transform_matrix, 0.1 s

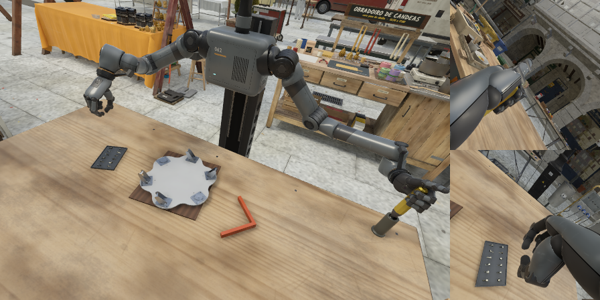R 561 -329 207, 0 1 -100, 100 0 0, 2, tips 17 33 108, 25 60 109, 6 44 75, -13 40 67. L 396 755 235, 90 -43 11, -42 -90 -8, 0, tips 68 -94 79, 25 -50 81, 6 -47 78, -13 -44 75. Camera 1036 405 690, -72 -30 -63, -46 88 11
right matrix: 0.003 1.000 0.001 0.561 1.000 -0.003 0.008 -0.329 0.008 0.001 -1.000 0.207; gripper: 0.002; thumb: 0.017 0.033 0.108; index: 0.025 0.060 0.109; middle: 0.006 0.044 0.075; ring: -0.013 0.040 0.067
left matrix: -0.134 -0.419 0.898 0.396 -0.023 -0.904 -0.426 0.755 0.991 -0.078 0.111 0.235; gripper: 0.000; thumb: 0.068 -0.094 0.079; index: 0.025 -0.050 0.081; middle: 0.006 -0.047 0.078; ring: -0.013 -0.044 0.075

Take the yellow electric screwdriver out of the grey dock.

right matrix: 0.003 1.000 0.001 0.561 1.000 -0.003 0.009 -0.329 0.009 0.001 -1.000 0.206; thumb: 0.017 0.033 0.107; index: 0.025 0.059 0.109
left matrix: -0.129 -0.420 0.898 0.396 -0.027 -0.904 -0.426 0.755 0.991 -0.079 0.106 0.236; thumb: 0.067 -0.095 0.079; index: 0.025 -0.049 0.078; middle: 0.006 -0.047 0.074; ring: -0.013 -0.044 0.072
